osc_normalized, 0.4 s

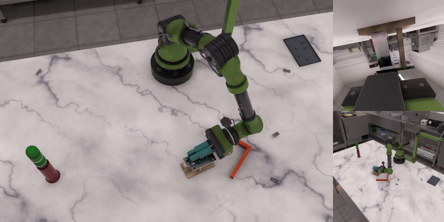R 412 -22 79, 25 -96 -15, 97 25 0, 6. Camera 816 -187 1096, -49 10 -86, 20 98 0

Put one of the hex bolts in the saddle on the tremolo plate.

[0.002, 0.000, 0.000, 0.000, 0.000, 0.000, 0.55]
